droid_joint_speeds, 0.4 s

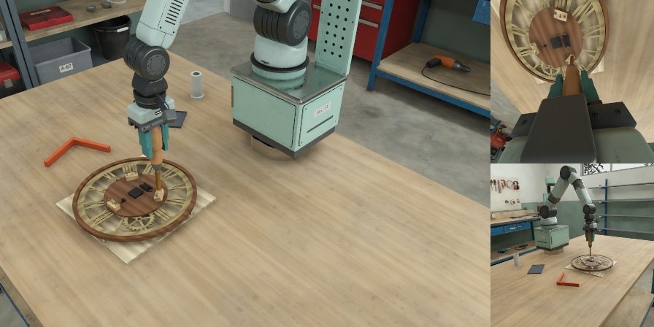R joints -5 34 -6 117 5 29 84, 431 -33 179, 2 -1 -100, -100 -2 -2, 34. Camera 889 698 791, -57 -54 -62, -70 71 2

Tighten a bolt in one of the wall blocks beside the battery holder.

[-0.01, -0.03, -0.01, 0.00, 0.00, 0.04, 0.00, 1.00]
